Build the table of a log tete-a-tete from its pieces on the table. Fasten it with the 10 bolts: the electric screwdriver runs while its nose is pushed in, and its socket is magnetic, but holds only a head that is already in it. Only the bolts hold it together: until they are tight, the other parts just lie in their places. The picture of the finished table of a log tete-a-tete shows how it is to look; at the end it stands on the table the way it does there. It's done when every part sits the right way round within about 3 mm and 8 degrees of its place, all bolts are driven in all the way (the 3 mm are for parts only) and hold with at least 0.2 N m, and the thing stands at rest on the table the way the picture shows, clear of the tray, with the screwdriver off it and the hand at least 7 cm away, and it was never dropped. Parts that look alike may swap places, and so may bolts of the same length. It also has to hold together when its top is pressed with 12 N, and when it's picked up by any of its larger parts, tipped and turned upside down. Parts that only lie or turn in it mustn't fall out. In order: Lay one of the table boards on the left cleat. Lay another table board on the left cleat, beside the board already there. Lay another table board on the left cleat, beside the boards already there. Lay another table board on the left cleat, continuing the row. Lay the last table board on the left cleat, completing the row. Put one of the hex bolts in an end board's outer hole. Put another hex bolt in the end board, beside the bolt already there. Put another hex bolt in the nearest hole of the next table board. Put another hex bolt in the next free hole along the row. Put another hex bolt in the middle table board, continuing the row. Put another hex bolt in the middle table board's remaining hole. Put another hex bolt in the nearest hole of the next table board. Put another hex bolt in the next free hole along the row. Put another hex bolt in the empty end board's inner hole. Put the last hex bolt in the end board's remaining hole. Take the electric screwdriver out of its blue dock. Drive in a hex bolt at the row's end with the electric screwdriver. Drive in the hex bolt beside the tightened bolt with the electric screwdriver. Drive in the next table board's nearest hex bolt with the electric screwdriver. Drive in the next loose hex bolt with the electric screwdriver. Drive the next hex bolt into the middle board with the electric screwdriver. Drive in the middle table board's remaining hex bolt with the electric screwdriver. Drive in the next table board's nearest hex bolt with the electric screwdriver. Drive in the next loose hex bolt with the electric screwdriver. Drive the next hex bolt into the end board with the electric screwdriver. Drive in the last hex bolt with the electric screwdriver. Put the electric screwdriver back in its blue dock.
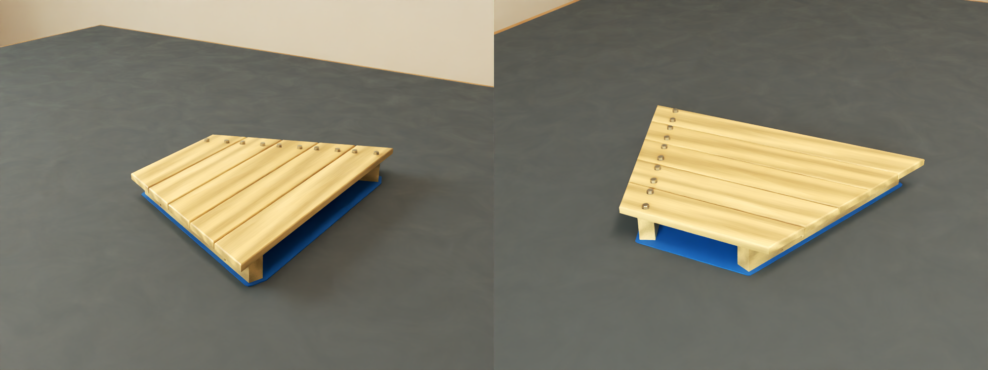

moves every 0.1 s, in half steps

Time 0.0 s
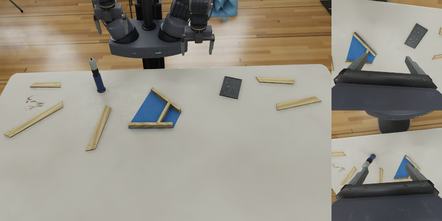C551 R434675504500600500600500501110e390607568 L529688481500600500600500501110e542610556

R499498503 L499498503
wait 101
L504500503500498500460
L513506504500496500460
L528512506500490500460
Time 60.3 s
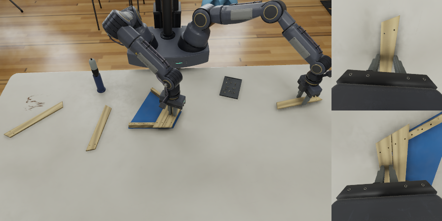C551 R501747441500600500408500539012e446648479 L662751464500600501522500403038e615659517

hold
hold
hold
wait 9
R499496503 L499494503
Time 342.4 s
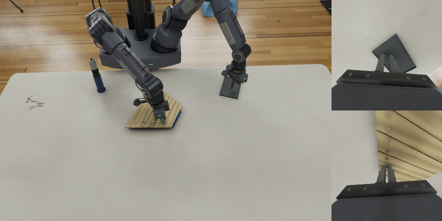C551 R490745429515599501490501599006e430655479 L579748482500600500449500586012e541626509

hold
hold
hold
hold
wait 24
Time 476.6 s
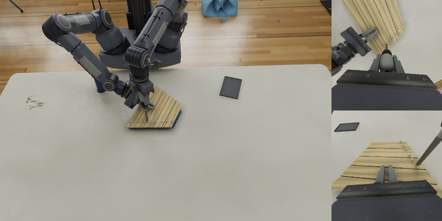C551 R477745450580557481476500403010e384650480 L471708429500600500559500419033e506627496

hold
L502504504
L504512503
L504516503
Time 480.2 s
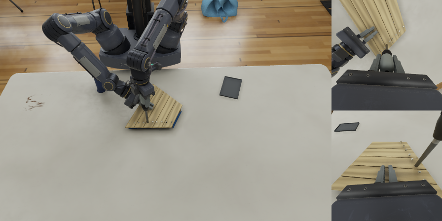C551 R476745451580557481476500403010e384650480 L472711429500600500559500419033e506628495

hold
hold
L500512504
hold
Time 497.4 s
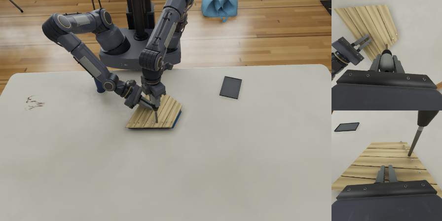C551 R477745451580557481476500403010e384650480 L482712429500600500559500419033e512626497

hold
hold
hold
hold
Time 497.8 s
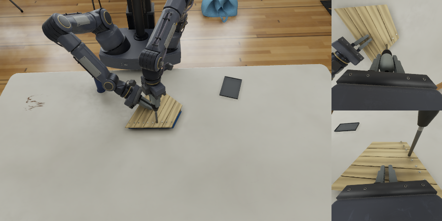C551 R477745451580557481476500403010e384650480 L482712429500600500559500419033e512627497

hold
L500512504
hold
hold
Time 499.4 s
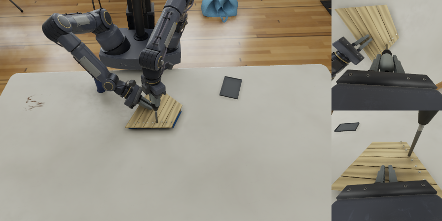C551 R477745450580557481476500403010e384650480 L483711429500600500559500419033e512626497

L504482504
L509476504
L518484504
L526492503
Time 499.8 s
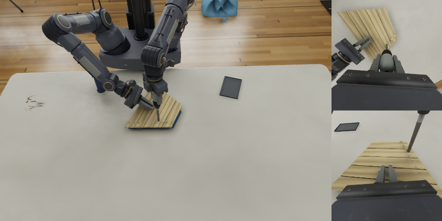C551 R477745451580557481476500403010e384650480 L485708429500600500559500419033e513625499

L526496503
L521498501
L510498502
hold
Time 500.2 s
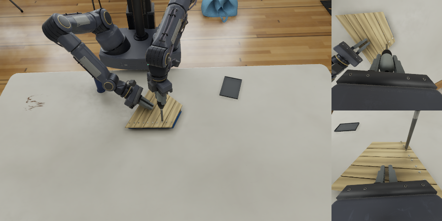C551 R477745450580557481476500403010e384650480 L489708429500600500559500419033e515625499

hold
hold
hold
hold
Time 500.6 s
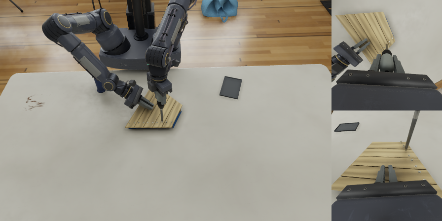C551 R477745450580557481476500403010e384650480 L489708429500600500559500419033e515625499

hold
hold
hold
hold
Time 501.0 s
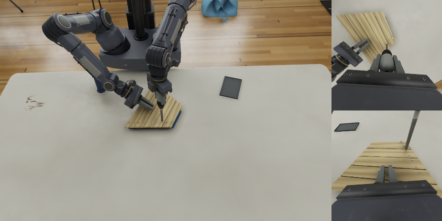C551 R477745450580557481476500403010e384650480 L489708429500600500559500419033e515625499

hold
hold
hold
hold
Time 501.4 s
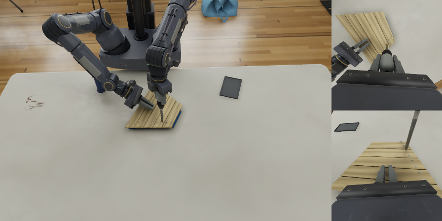C551 R477745450580557481476500403010e384650480 L489708429500600500559500419033e515625499

hold
hold
hold
hold
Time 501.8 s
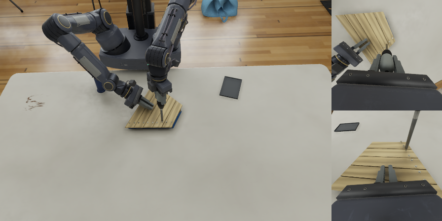C551 R477745450580557481476500403010e384650480 L489708429500600500559500419033e515625499

hold
L501498502
L501506502
L498514501
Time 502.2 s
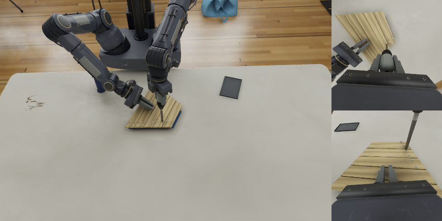C551 R477745450580557481476500403010e384650480 L489709429500600500559500419033e515625499

L498516501
L500514500
L501512502
hold
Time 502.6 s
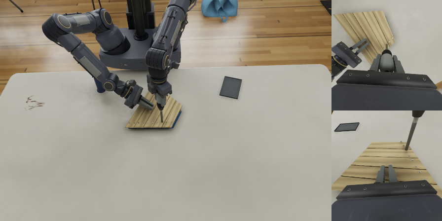C551 R477745451580557481476500403010e384650480 L489710429500600500559500419033e515625498

hold
L501508502
L501510502
hold
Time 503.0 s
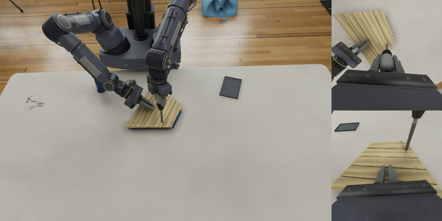C551 R477745451580557481476500403010e384650480 L489711429500600500559500419033e515626498

L501510502
hold
L500510504
hold
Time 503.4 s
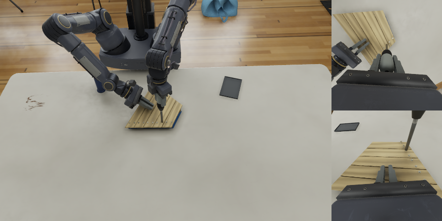C551 R477745451580557481476500403010e384650480 L489711429500600500559500419033e515626498

L501512502
hold
hold
hold
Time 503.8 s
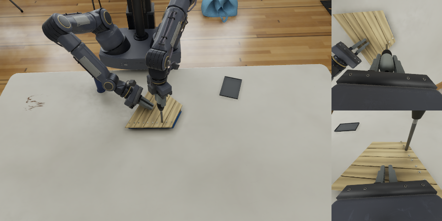C551 R477745451580557481476500403010e384650480 L489711429500600500559500419033e515626498

hold
hold
hold
L502512504
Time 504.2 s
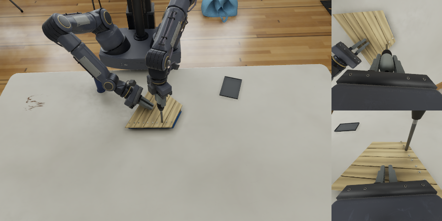C551 R477745451580557481476500403010e384650480 L489711429500600500559500419033e515626498

hold
hold
hold
hold
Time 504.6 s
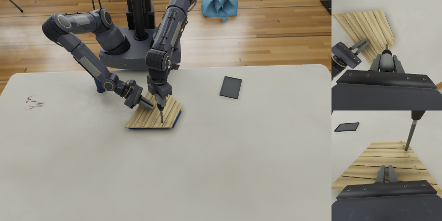C551 R476745451580557481476500403010e384650480 L489711429500600500559500419033e515626498

hold
L499512503
hold
hold
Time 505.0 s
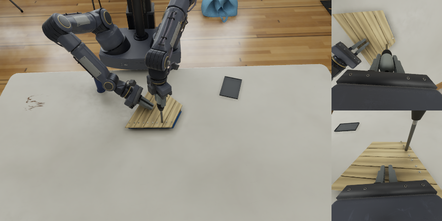C551 R477745451580557481476500403010e384650480 L488711429500600500559500419033e514626498

hold
L502512504
hold
hold
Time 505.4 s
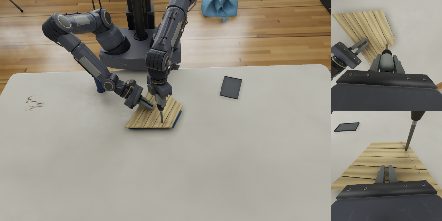C551 R477745451580557481476500403010e384650480 L489712429500600500559500419033e515626498

hold
hold
L501512502
hold
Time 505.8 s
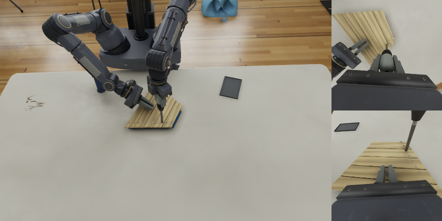C551 R476745451580557481476500403010e384650480 L489712429500600500559500419033e515626498

hold
hold
L502512504
hold
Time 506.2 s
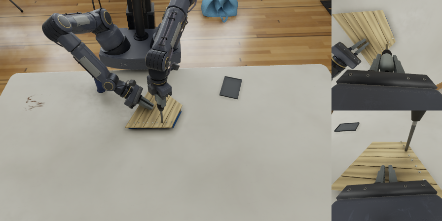C551 R476745451580557481476500403010e384650480 L489712429500600500559500419033e515626498

hold
hold
hold
hold
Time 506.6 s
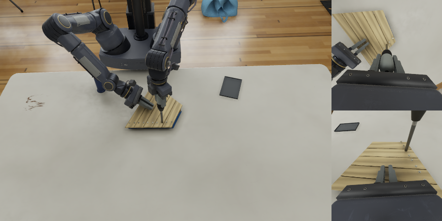C551 R476745451580557481476500403010e384650480 L489712429500600500559500419033e515626498

hold
hold
hold
hold
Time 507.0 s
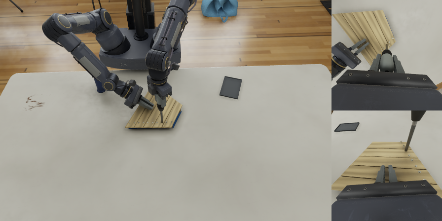C551 R476745451580557481476500403010e384650480 L489712429500600500559500419033e515626498

hold
hold
hold
hold
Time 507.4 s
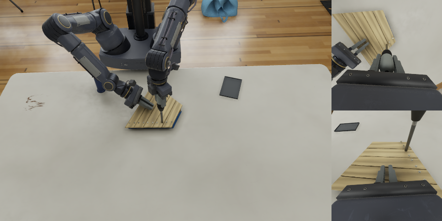C551 R476745451580557481476500403010e384650480 L489712429500600500559500419033e515626498

hold
L499506503
L499496503
L499486503
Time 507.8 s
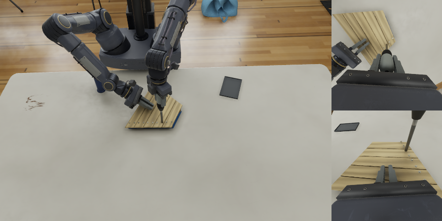C551 R477745451580557481476500403010e384650480 L488711429500600500559500419033e514626498

L504480503
L513476503
L522480504
L524492504
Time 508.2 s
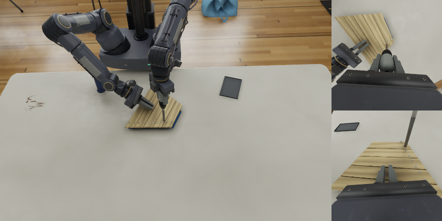C551 R477745451580557481476500403010e384650480 L491708429500600500559500419033e516625499

L520498504
L511498504
hold
hold
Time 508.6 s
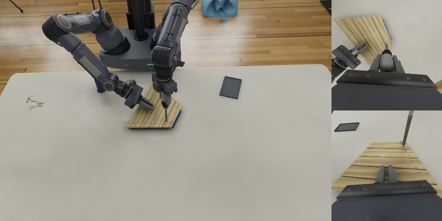C551 R477745450580557481476500403010e384650480 L494708429500600500559500419033e517624500

hold
hold
hold
hold
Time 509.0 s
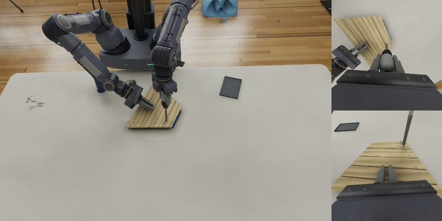C551 R477745450580557481476500403010e384650480 L494708429500600500559500419033e517624500

hold
hold
hold
hold
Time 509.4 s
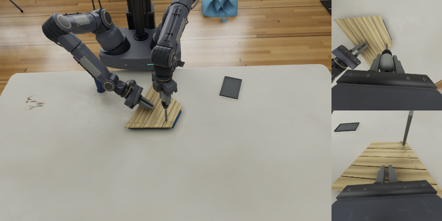C551 R477745450580557481476500403010e384650480 L494708429500600500559500419033e517624500

hold
hold
hold
hold
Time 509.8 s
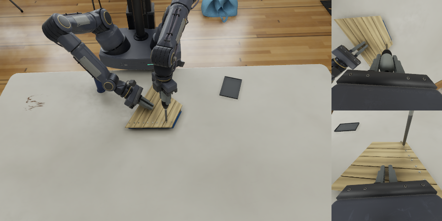C551 R477745450580557481476500403010e384650480 L494708429500600500559500419033e517624500

hold
hold
L500500500
L500508500
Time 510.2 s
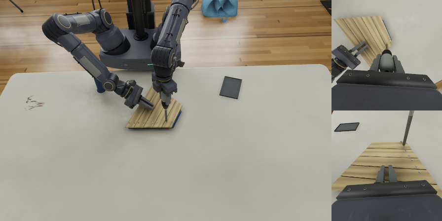C551 R477745450580557481476500403010e384650480 L494708429500600500559500419033e517624500

L500514500
L498516501
L499516503
hold
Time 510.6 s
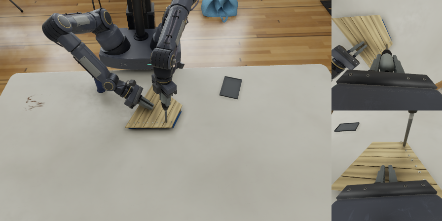C551 R477745451580557481476500403010e384650480 L493710428500600500559500419032e517625499

hold
L501508502
L501510502
hold
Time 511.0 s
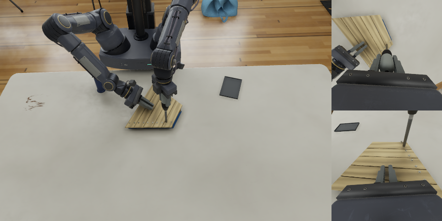C551 R477745451580557481476500403010e384650480 L493711428500600500559500419033e517625499

L501510502
L501512502
hold
hold
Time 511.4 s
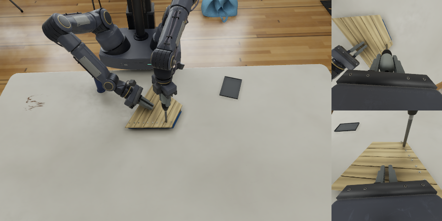C551 R477745451580557481476500403010e384650480 L493711428500600500559500419033e517626499

hold
hold
L499512503
hold
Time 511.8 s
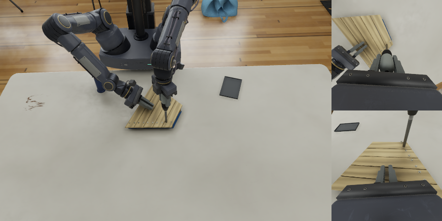C551 R477745451580557481476500403010e384650480 L493711428500600500559500419033e517626498

hold
hold
hold
L501512502
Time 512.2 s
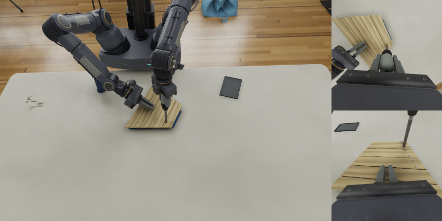C551 R477745451580557481476500403010e384650480 L493711428500600500559500419033e517626498

hold
hold
hold
hold
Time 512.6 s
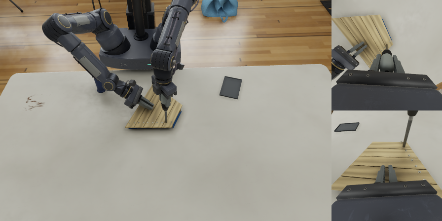C551 R477745451580557481476500403010e384650480 L493711428500600501559500419033e517626498

hold
hold
L501512502
hold
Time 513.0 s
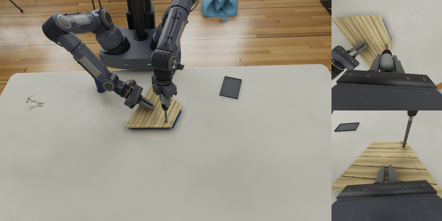C551 R477745451580557481476500403010e384650480 L493711428500600501559500419033e517626498

hold
hold
hold
hold
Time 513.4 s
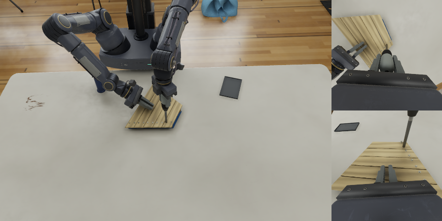C551 R477745451580557481476500403010e384650480 L493711428500600501559500419033e517626498

L501512502
hold
hold
hold
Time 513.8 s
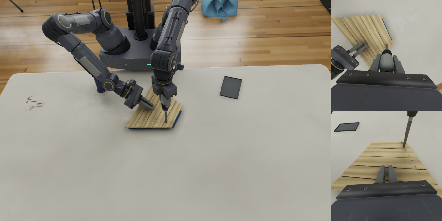C551 R477745451580557481476500403010e384650480 L493712428500600501559501419033e517626498

hold
hold
L499512503
hold
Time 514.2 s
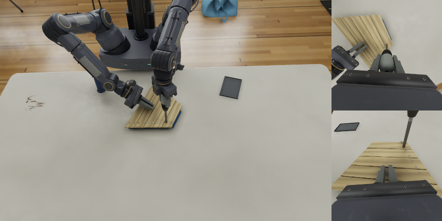C551 R477745451580557481476500403010e384650480 L493712428500600501559500419033e517626498

hold
hold
hold
L501512502
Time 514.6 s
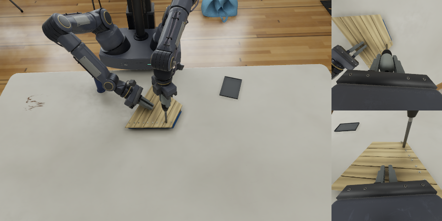C551 R477745451580557481476500403010e384650480 L493712428500600500560500420033e517626498

hold
hold
hold
hold
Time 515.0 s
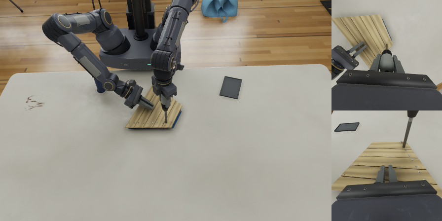C551 R477745451580557481476500403010e384650480 L493712428500600501559500419033e517626498

hold
hold
hold
hold
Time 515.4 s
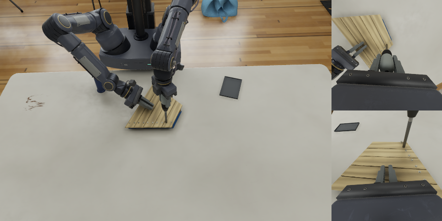C551 R477745451580557481476500403010e384650480 L493712428500600501559500419033e517626498

hold
L502508504
L502504504
L502496504
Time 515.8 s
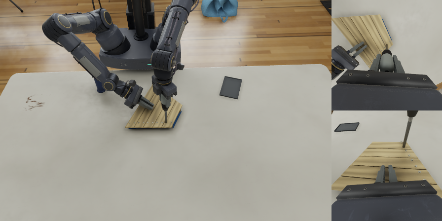C551 R477745451580557481476500403010e384650480 L493711428500600500559500419033e517626498

L501488502
L501484502
L504476503
L513476503
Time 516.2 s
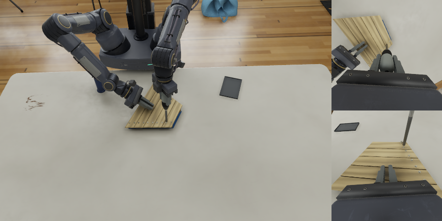C551 R477745450580557481476500403010e384650481 L494708428500600500559500419033e517625499

L524488504
L529496504
L524498504
L514498502
